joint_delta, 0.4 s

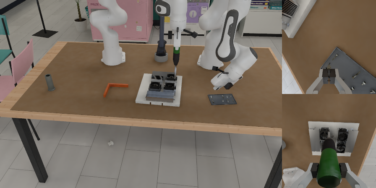R joints 15 8 42 117 -6 57 -30, 383 113 298, 0 1 -100, 100 -1 0, 37. L joints -33 14 25 147 50 37 -13, 467 354 78, -1 -55 -83, -65 63 -42, 2. Camera 1746 107 939, -80 -12 -59, -13 99 -3

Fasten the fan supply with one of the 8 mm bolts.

R500499500501500500499490 L462527491478556625535502
